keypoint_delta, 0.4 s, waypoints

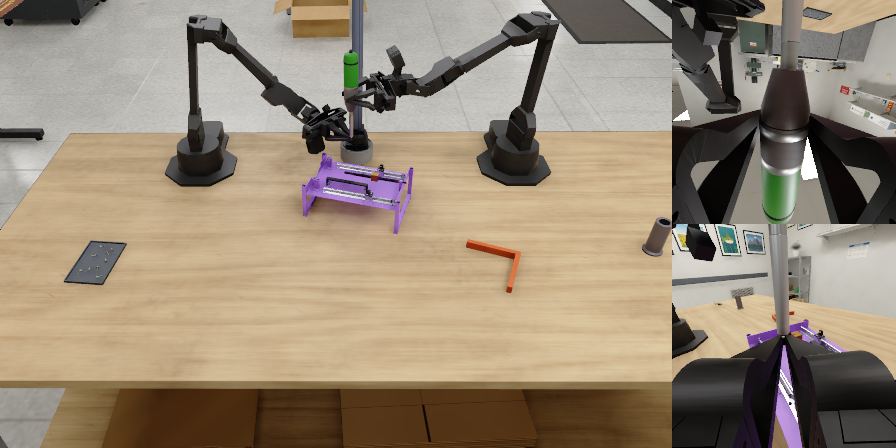R 27 789 1345, 72 12 -68, -69 0 -72, 2. L 26 660 1337, -97 0 -23, 23 0 -97, 36. Camera 956, -1 63 78, 100 1 0

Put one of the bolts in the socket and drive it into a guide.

R500499500497502497503502503 L499503500498497510503497490
